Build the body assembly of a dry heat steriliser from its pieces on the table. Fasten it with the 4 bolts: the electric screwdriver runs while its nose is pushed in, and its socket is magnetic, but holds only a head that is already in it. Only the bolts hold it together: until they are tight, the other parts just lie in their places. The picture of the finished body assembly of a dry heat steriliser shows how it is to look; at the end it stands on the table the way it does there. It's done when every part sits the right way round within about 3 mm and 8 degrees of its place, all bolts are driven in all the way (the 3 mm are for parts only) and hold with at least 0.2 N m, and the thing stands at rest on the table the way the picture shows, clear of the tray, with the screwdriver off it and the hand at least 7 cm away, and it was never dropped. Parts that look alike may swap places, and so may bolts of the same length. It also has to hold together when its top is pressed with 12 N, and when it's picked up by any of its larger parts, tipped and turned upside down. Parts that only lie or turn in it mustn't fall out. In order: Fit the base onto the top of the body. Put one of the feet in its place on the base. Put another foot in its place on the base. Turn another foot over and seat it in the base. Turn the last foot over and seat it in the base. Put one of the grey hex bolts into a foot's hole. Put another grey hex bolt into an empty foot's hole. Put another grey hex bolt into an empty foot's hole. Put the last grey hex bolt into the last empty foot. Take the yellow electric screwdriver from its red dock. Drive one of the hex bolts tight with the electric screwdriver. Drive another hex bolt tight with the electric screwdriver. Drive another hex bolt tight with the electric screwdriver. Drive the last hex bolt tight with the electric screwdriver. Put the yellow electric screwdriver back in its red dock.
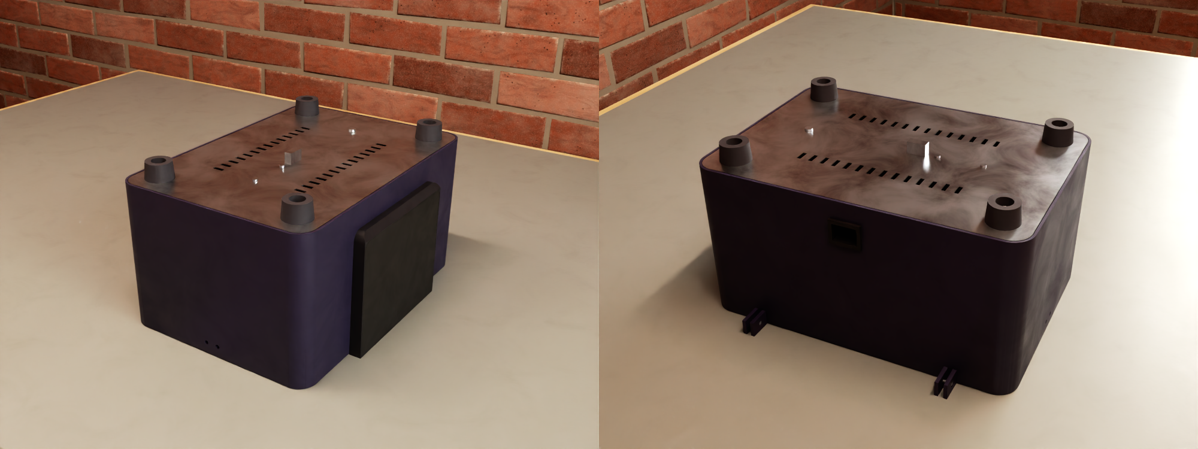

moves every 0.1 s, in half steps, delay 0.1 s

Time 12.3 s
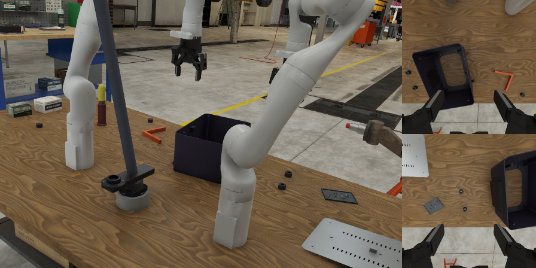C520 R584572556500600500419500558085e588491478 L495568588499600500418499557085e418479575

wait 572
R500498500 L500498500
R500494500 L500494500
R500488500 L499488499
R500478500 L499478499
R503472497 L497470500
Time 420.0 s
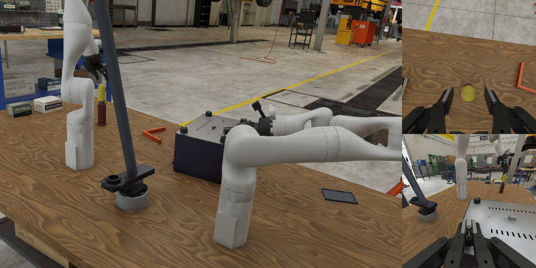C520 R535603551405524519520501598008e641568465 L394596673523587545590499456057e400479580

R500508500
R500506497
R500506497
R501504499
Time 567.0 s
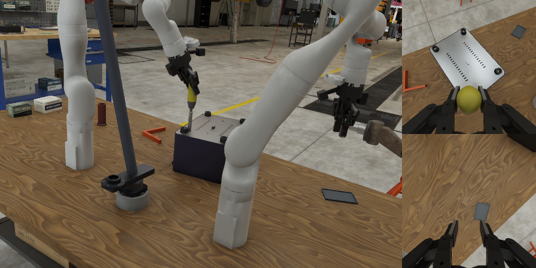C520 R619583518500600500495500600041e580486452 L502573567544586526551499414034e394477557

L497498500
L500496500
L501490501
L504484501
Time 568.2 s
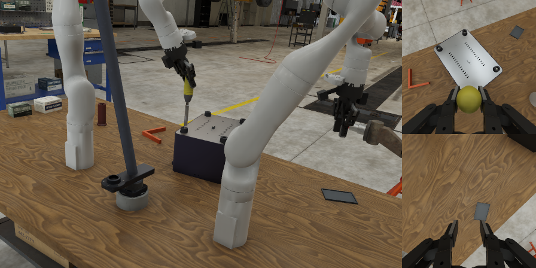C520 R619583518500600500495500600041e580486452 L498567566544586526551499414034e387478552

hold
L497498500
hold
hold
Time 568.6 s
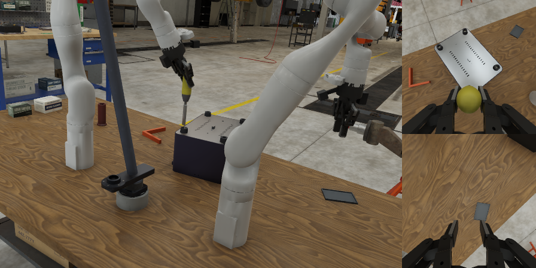C520 R619583518500600500495500600041e580486452 L497567566543586526552500414034e386478552

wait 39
L506500502
L513500503
L519500506
L523500507
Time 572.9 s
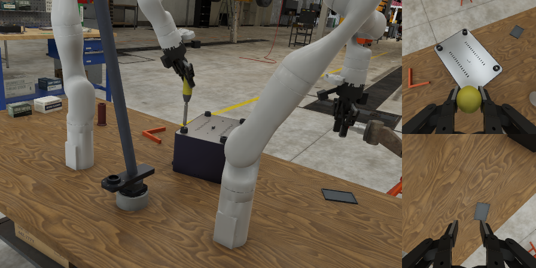C520 R619583518500600500495500600041e580486452 L498567566543587526552500414034e388478553

L522504509
L519508506
L512516505
L504520501
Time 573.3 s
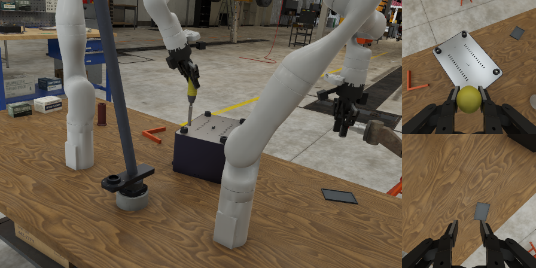C520 R619583518500600500495500600041e580486452 L503568568543587526552500414034e393477556

L499520499
L497514497
L497508497
L496504499
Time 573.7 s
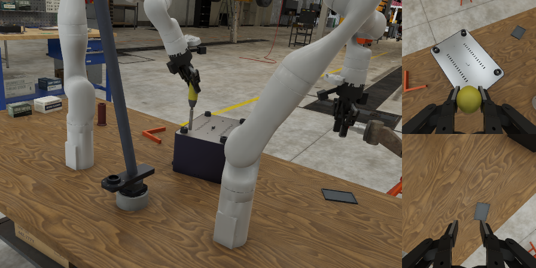C520 R619583518500600500495500600041e580486452 L503572568543586526552500414034e394477557

hold
L497498500
hold
L497498500
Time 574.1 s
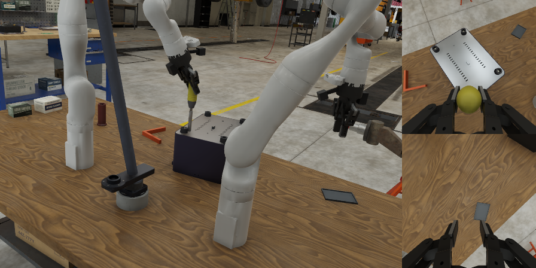C520 R619583518500600500495500600041e580486452 L502573568543586526551500414034e394477557

L497498497
L497500497
L497500497
L496500499
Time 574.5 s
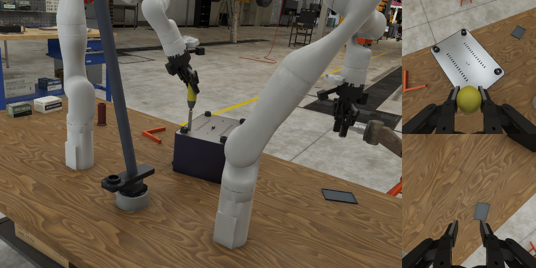C520 R619583518500600500495500600041e580486452 L502573567544586526552499414034e393477556

hold
hold
hold
hold
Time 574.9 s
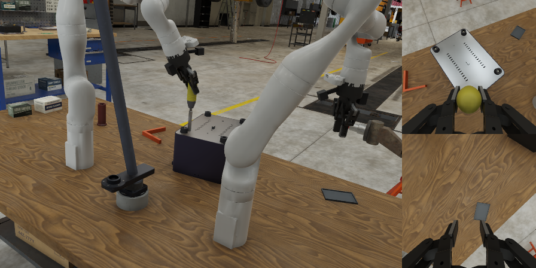C520 R619583518500600500495500600041e580486452 L502573567544586526551499414034e392477556

hold
hold
hold
hold
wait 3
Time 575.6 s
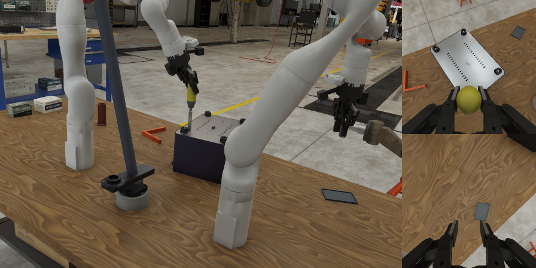C520 R619583518500600500495500600041e580486452 L501573567544586526552499414034e392477556

hold
hold
hold
hold
hold
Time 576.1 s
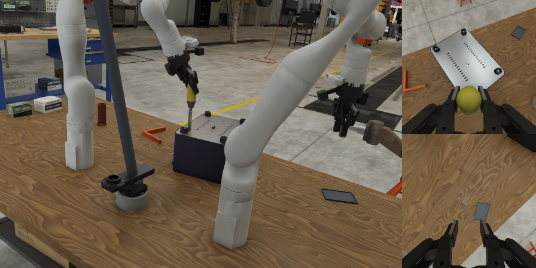C520 R619583518500600500495500600041e580486452 L501573567544586526552499414034e393477556

hold
hold
hold
hold
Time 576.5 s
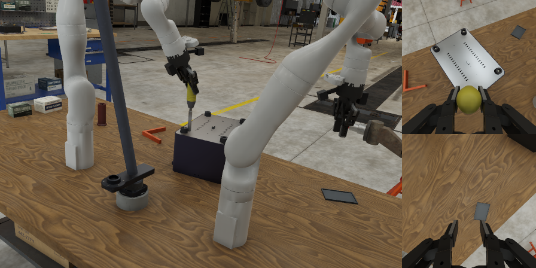C520 R619583518500600500495500600041e580486452 L501573567544586526552499414034e393477556

hold
hold
hold
hold
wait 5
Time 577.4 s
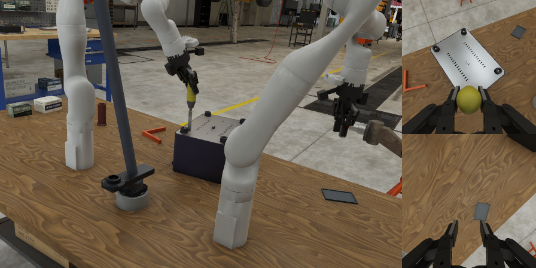C520 R619583518500600500495500600041e580486452 L501573567544586526552499414034e393477556

hold
hold
R500496500 L500498500
R499492499 L501498501
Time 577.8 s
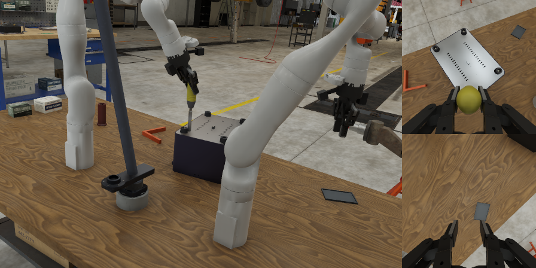C520 R619583518500600500495500600041e580486452 L501573567544586526552500414034e393477556

R499480499e497500495 L503494503
R500470500 L503488503
R495464503500502500500 L504478501
R483466507500504500500 L504468501
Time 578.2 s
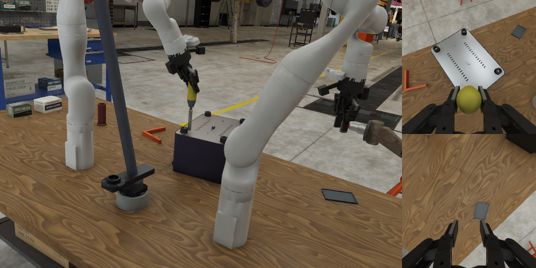C520 R618578518500600500496500600041e578486451 L502571568543587526552500414034e393477556

R467472513500510500500 L499462507
R452486519500516500500 L491460516
R429500526500520500500 L478466531
R416512532500526500500 L466472545
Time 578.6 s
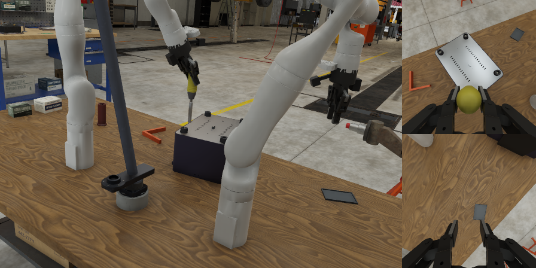C520 R608574522500600500506500600041e570482454 L500563571543587526552500414034e388478553

R407518535500528500500 L451482561
R406520534500528500500 L442488572
R404518536501528501500 L434492578
R404518536501528501500 L430492577
